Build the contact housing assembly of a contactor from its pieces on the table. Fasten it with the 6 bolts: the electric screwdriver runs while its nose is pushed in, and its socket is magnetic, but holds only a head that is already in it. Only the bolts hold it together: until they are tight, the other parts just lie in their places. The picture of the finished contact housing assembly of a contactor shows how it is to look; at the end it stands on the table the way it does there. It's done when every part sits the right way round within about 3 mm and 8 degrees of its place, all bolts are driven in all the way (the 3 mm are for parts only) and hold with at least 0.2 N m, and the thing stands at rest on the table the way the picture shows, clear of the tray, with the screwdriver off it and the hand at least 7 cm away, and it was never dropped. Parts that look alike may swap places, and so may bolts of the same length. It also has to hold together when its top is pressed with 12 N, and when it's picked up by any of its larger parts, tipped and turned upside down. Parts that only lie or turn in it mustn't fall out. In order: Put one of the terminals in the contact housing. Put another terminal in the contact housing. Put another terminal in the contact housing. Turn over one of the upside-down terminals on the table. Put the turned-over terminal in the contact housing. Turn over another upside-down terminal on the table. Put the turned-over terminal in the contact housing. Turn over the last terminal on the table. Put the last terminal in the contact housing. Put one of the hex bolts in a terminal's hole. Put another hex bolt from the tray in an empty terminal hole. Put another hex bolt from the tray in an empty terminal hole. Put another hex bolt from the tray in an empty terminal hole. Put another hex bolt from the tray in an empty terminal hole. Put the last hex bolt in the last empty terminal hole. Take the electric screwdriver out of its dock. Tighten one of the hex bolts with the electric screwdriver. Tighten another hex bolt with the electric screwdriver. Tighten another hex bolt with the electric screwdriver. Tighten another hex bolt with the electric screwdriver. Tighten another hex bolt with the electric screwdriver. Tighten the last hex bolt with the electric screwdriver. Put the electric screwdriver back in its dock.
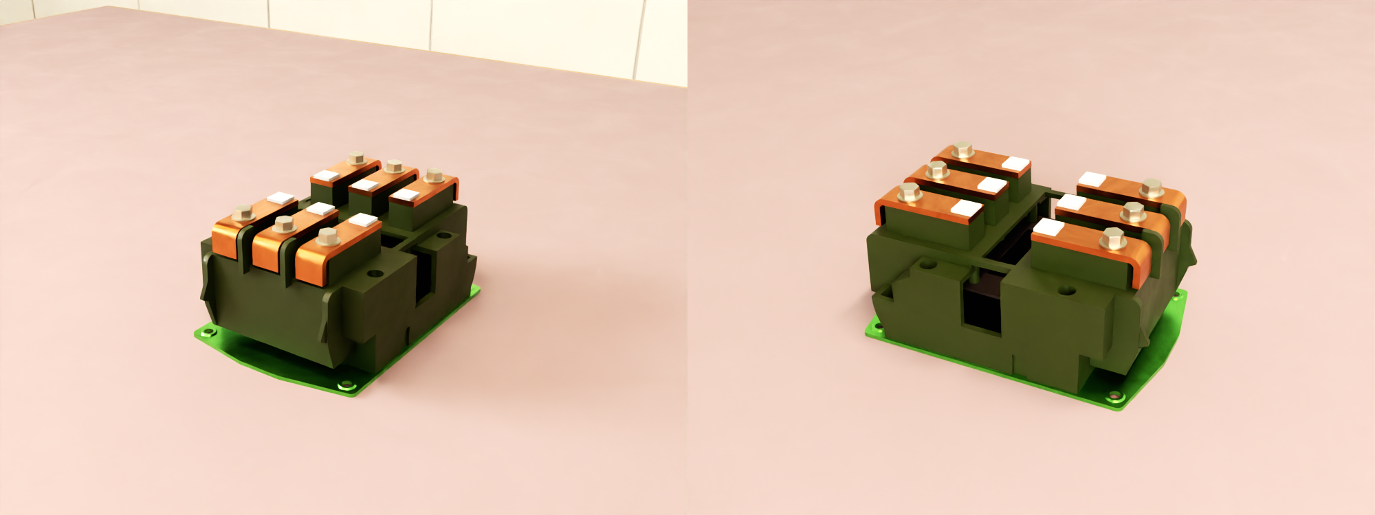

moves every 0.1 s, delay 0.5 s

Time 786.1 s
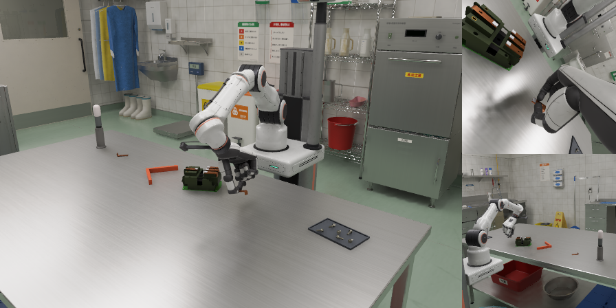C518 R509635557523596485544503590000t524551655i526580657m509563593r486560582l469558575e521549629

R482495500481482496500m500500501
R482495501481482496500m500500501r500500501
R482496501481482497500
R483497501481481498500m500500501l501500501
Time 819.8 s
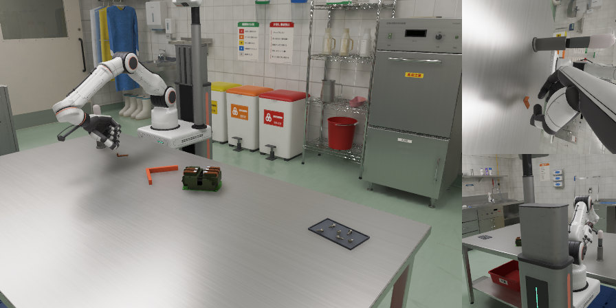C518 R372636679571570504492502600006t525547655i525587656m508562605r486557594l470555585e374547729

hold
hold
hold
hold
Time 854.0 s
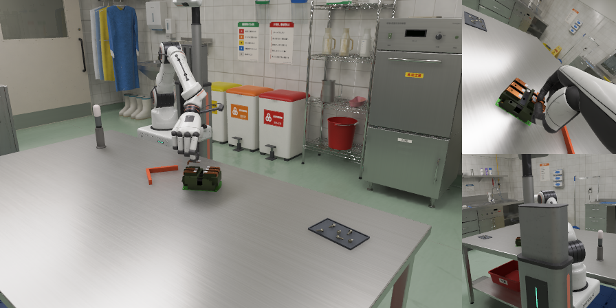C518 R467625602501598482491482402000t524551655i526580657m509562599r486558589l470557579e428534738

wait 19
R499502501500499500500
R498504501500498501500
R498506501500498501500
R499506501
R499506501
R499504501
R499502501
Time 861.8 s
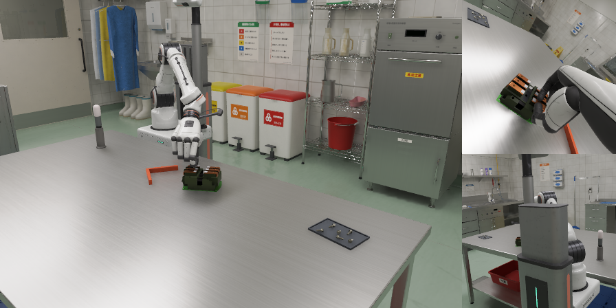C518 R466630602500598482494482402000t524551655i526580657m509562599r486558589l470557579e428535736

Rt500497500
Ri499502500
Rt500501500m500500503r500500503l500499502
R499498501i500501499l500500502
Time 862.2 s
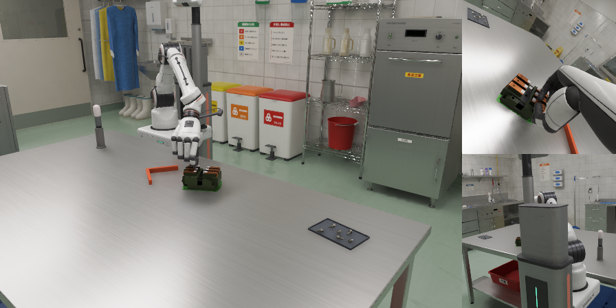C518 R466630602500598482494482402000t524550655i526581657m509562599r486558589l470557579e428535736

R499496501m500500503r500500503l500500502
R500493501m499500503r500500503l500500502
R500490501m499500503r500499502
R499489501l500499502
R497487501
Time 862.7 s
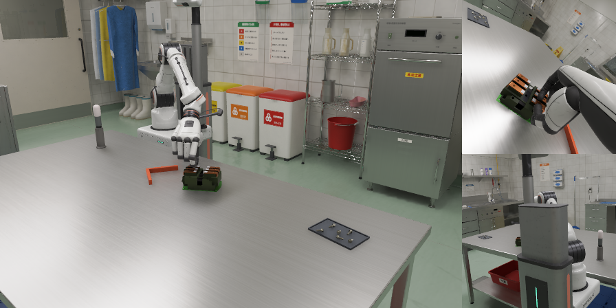C518 R466630602500598482494482402003t524548655i525584658m509562601r486558590l470556581e428535736

R496487502
R494487502l501500501
R494491502
hold
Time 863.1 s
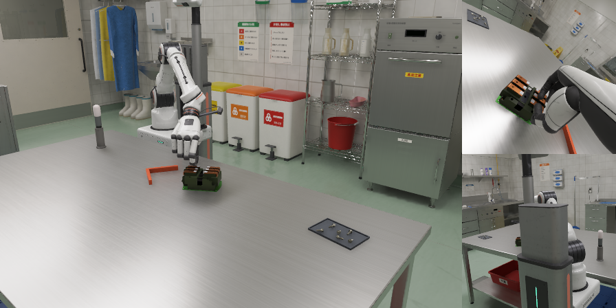C518 R466627602500598482494482402002t524549655i526584657m509561604r486557593l469556583e428534737

R499499501
hold
hold
hold
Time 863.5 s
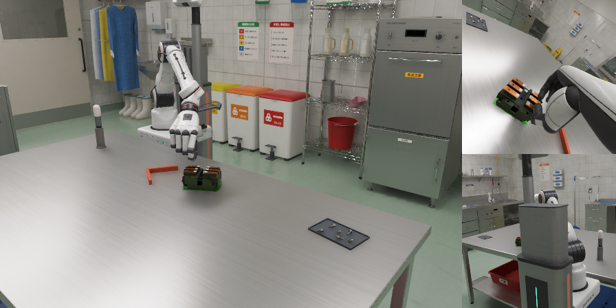C518 R464622602500598482494482402002t524549655i526584657m509561605r486557594l470556584e426532739

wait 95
R500497501
R500489501
R500480501
R500475501
R500477501
R500486502
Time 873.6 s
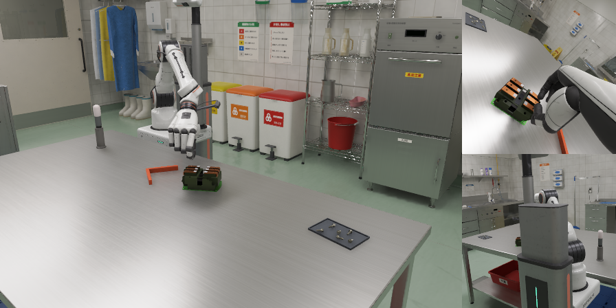C518 R464622602500598482494482402002t524549655i526584657m509561605r486557594l470556585e426532739

hold
hold
hold
hold
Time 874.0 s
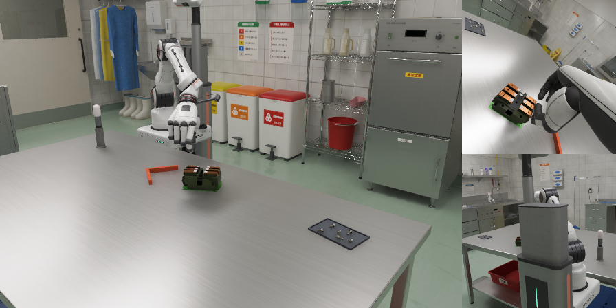C518 R464613602500598482494482402002t524549655i526584657m509561605r486557594l470556585e426530741

B500501500
B500505500
B499510500
B499515500
B498520500
B498525500
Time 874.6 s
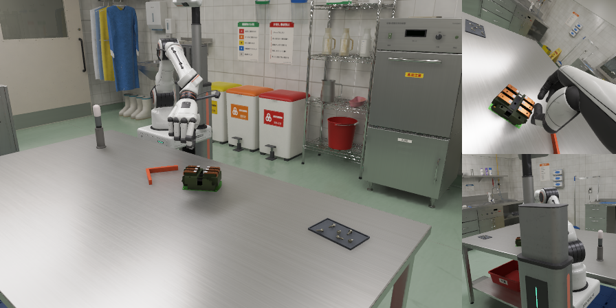C518 R464612602500598482494482402002t524549655i526584657m509561605r486557594l470556585e425530741

B498529500
B498533500
B497538500
B496542500
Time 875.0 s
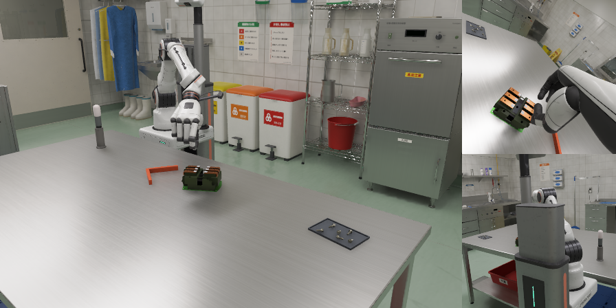C518 R469612598501598482494482402002t524549655i526584657m509561605r486557594l470556585e431530737

B496547500
B496550500
B496554500
B496556500
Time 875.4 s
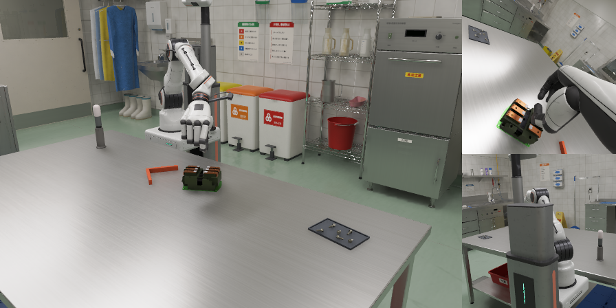C518 R479612591500598482494482402002t524549655i526584657m509561605r486557594l470556585e439530731

B495560500
B495563500
B495566500
B495569501
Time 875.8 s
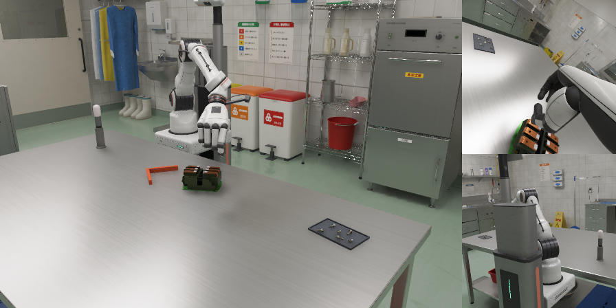C518 R498612577500598482494482402002t524549655i526584657m509561605r486557594l470556585e460530716

B494569501
B494572500
B494572500
B494575500
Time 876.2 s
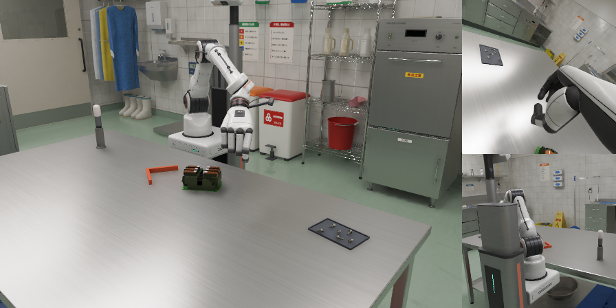C518 R517612564501598482494482402002t524549655i526584657m509561605r486557594l470556585e476530705

B494574500
R499498501 B495575500
B495574500
B494574500
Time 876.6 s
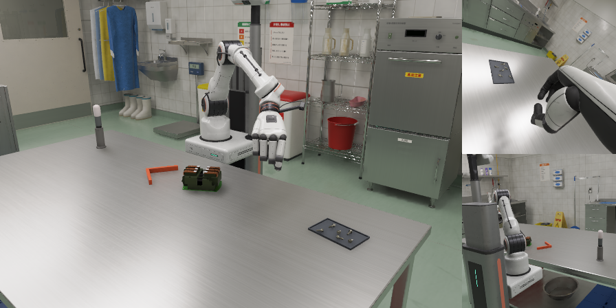C518 R546612543501598482494482402002t524549655i526584657m509561605r486557594l470556585e507530682

B494574500
B494574500
B494572500
B494572500
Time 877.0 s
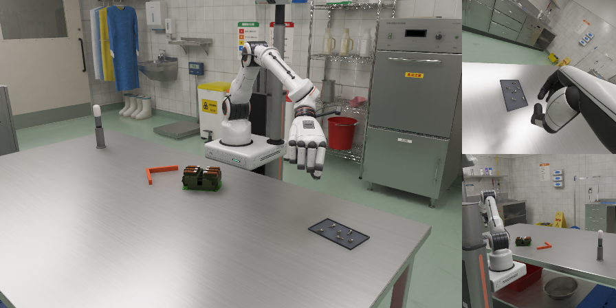C518 R572612524500598482494482402002t524549655i526584657m509561605r486557594l470556585e533530663

B495569500
B495566500
B495563500
B495561500
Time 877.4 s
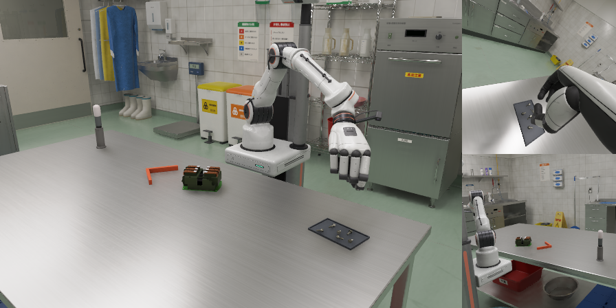C518 R598612506500598482494482402002t524549655i526584657m509561605r486557594l470556585e559530645

B495559500
B496555500
B496552500
B496548501
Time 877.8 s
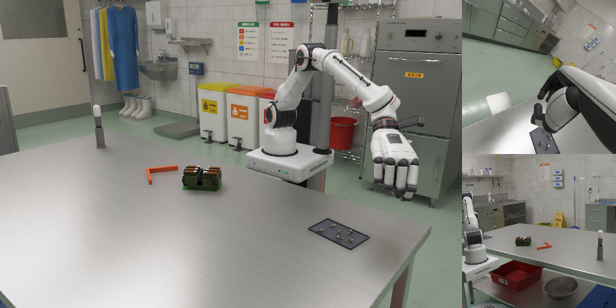C518 R622612489500598482494482402002t524549655i526584657m509561605r486557594l470556585e583530628

B496544501
B497538500
B498535499
B498531500
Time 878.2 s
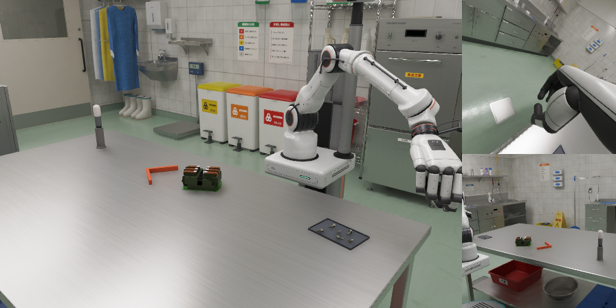C518 R639612476500598482494482402002t524549655i526584657m509561605r486557594l470556585e598530617

B498526500
B498521500
B499516500
B499512500
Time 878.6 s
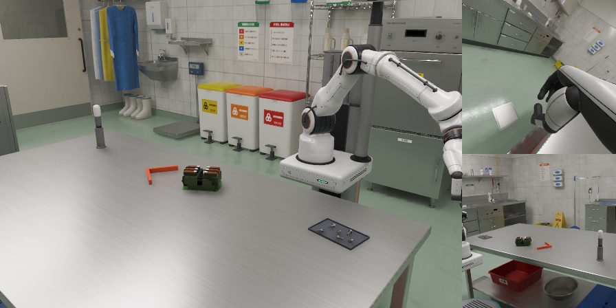C518 R656612464500598482494482402002t524549655i526584657m509561605r486557594l470556585e617530603

B499507500
hold
hold
hold
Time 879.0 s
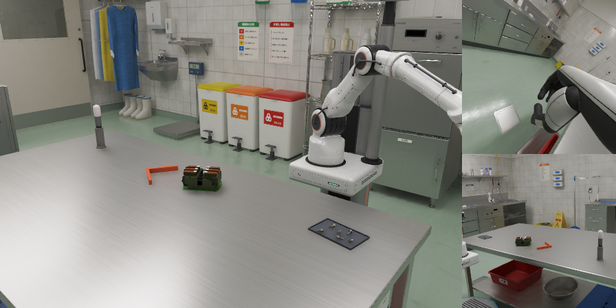C518 R663612459500598482494482402002t524549655i526584657m509561605r486557594l470556585e623530599

hold
hold
hold
hold
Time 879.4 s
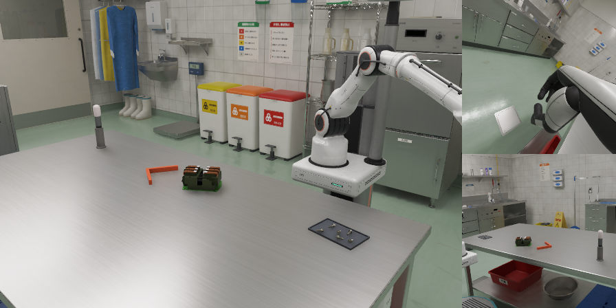C518 R665612458500598482494482402002t524549655i526584657m509561605r486557594l470556585e626530597

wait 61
R499497502499500500500
R497495503498500501500
R495493505497499502500
R491494507496499504500i500499500
R484495511494498506500t500501500
R478496516493496507500
R469499523493492508500
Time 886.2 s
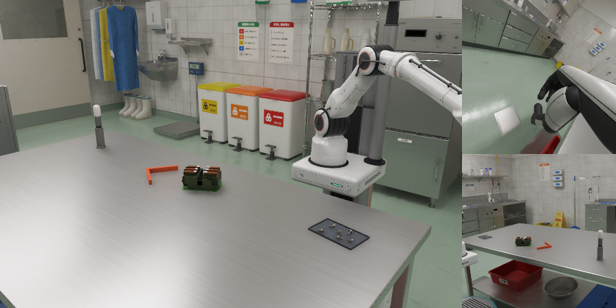C518 R665611458500598481494481402002t524549655i526584657m509561605r486557594l470556585e626529598

R462503526494489508500
R456506529497487508500
R455508528500487507500
R454510528501487505500
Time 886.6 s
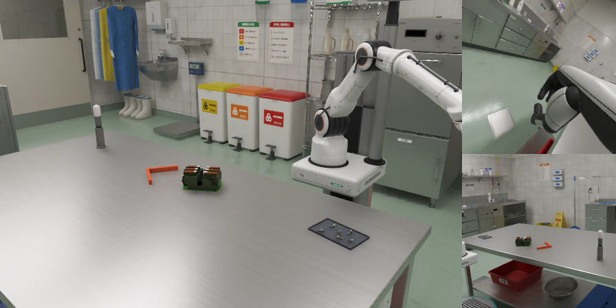C518 R659609461494596473498473404002t524550655i526584657m509561605r486557594l470556585e623524604

R454512528502488504500
R454514529502489504500
R455516528501489504500
R456518527501490503500
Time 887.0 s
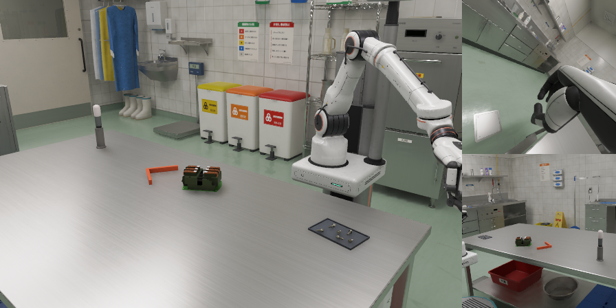C518 R643610471488593464518467407001t524550655i526584657m509561605r486557594l470556585e614516616

R454519526502491502500
R455519525504491502500
R457520523507491502500
R461523521511491502500
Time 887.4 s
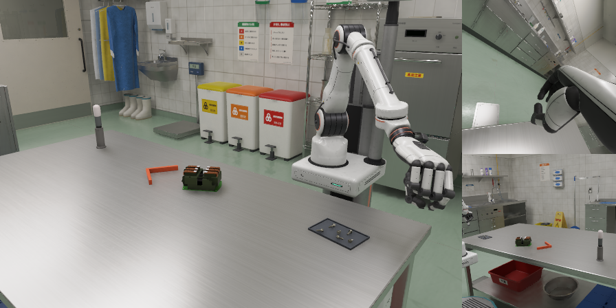C518 R623614483489592464537470412001t524550655i526584657m509561605r486557594l470556585e607513624

R465524517514491502500
R470525513515493503500
R477523509514495503500
R485519505510497502500
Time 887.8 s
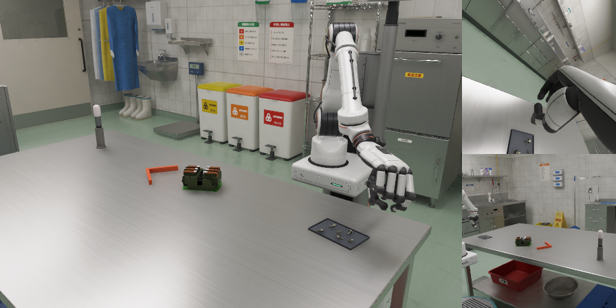C518 R607621492491593464549473417001t524550655i526584657m509561605r486557594l470556585e603512626

R491514502506499502500
R497509501503499501500
R499505501502500500500
hold
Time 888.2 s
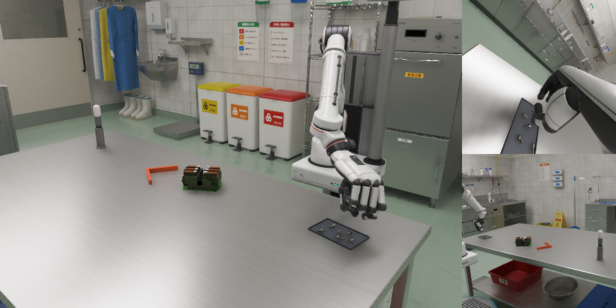C518 R592632501492597479561488421001t524550655i526584657m509561605r486557594l470556585e597515620

R500499500
hold
hold
hold
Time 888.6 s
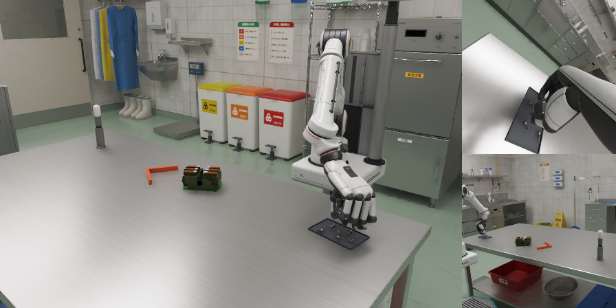C518 R588640503490599490564499423001t524550655i526584657m509561605r486557594l470556585e594518613

hold
hold
hold
hold
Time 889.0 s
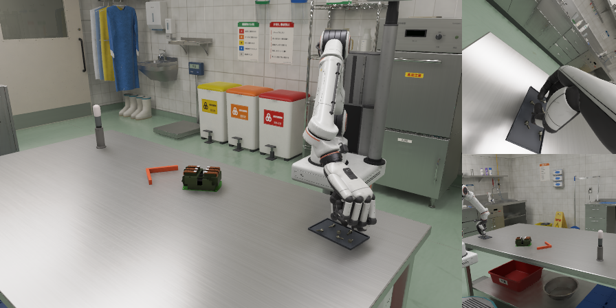C518 R588640503490599491563499422001t524550655i526584657m509561605r486557594l470556585e594518613

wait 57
R502501504500499500500
R504503507
R505505508
R505505508500499501500
R504505506
R501504504
hold
R498500503
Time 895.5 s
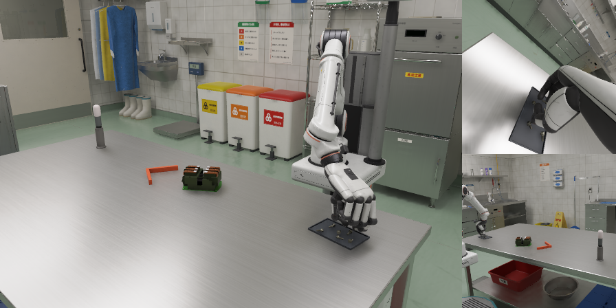C518 R589641505490599491564499423001t524550655i526584657m509561605r486557594l470556585e595518614

R498499503
R498499503
R499499503
hold
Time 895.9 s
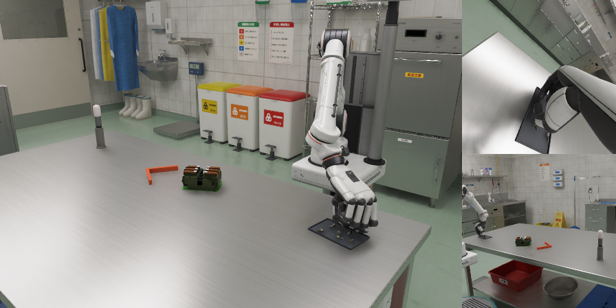C518 R590644506489599491564500424001t524550655i526584657m509561605r486557594l470556585e595518614

R501499500
R502499499
R502500498
R502501498
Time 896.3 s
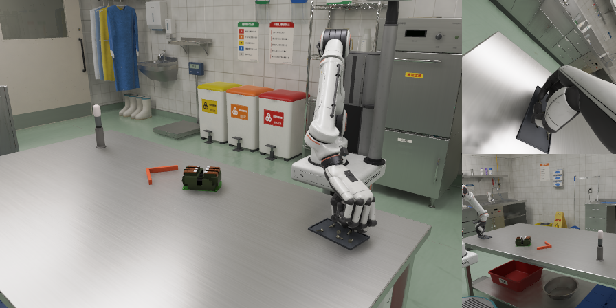C518 R589644507489599491564500424001t524550655i526584657m509561605r486557594l470556585e595518614

R502501499
hold
hold
hold
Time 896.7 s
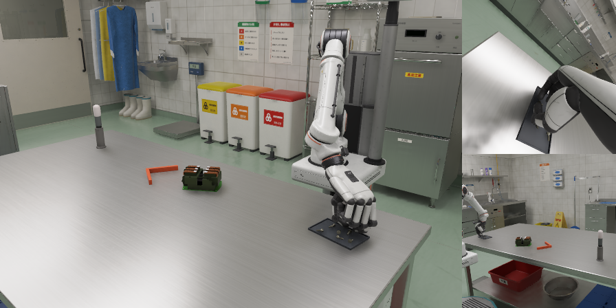C518 R590644506489599491564500424001t524550655i526584657m509561605r486557594l470556585e595518614

hold
hold
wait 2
Rt500504500i500496500
Rt500505500i500495500
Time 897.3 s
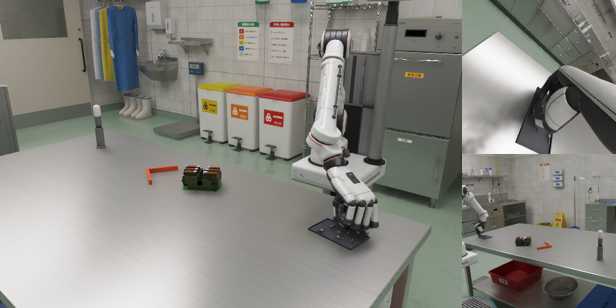C518 R590644506489599491564500424001t524550655i526584657m509561605r486557594l470556585e595518613

Ri500494500
Rt500504500i500494500
Rt500504499i501494499
Rt500500499i500498499
Rt501502498i501497497m500501500l500500499
Rt501504497i501495496m500500497r500501496l500500497
Rt501505497i501494497m500500495r500500496l501500496
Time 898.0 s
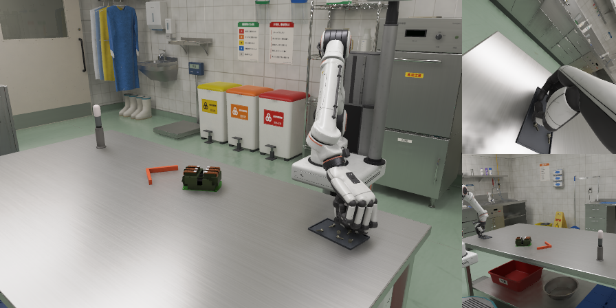C518 R590644506489599491564500424000t524555655i526580657m509561605r486557594l470556585e595518613

Rr500500496
Rm500500495r500500496l501501496
Rt501506497m500500496r500500496
Rm500500496r500501496l500501497
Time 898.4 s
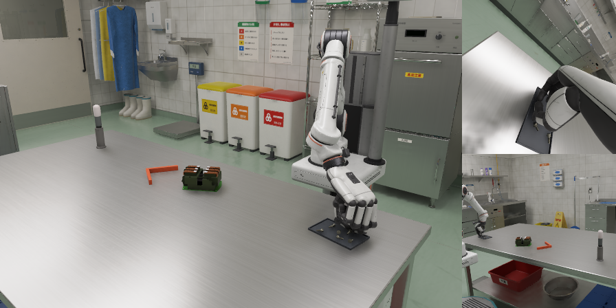C518 R590644506489599491564500424000t524555655i526578657m509561605r486557594l470556584e595518613

Rt501505498i501496498m500500496r500501496l500501497
R500497501t501504498m500500496r500501496l500501497
R499495501499500499500t500503498i500497498m500501497r499501497
R499493501i500498499m500501499r499502499
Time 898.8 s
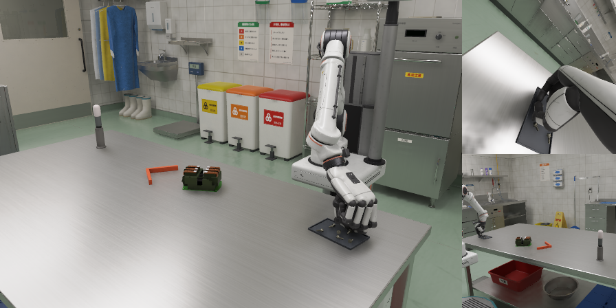C518 R590644506489599491564500424000t524554655i526578657m509562598r486557588l471556579e595518613

R499492501501500499500t500502499m500501502r499501502l500500502
R500491500t501502499m500500504r500500503l500499503
R500491500501500499500i500498499m500500505r500499504l500499503
R500492501501500498500m500500504l501499503
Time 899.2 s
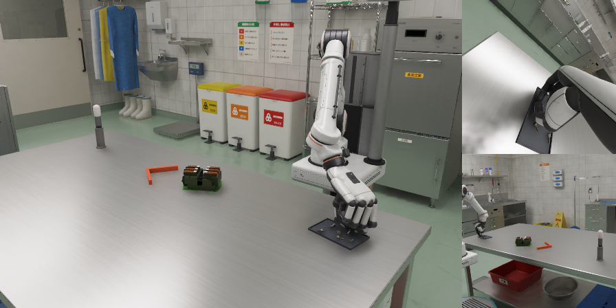C518 R590644506489599491565500424000t524554655i526578657m509562593r486558583l470558575e595518614

R499492501502500498500i500499499m500500503r500500503
R499493501502500498500m500500503l501499502
R500495501r500500502
R500497501t500501500m500500502l500500501
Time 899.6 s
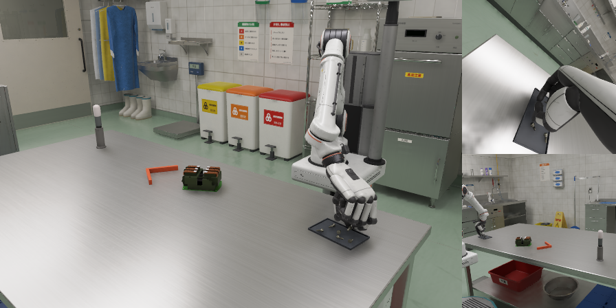C518 R590641506491599491564499424000t524554655i526578657m509562595r486558585l469557577e595517615

Rr500500501l500500501
Rr500500501
Rm500500501
hold
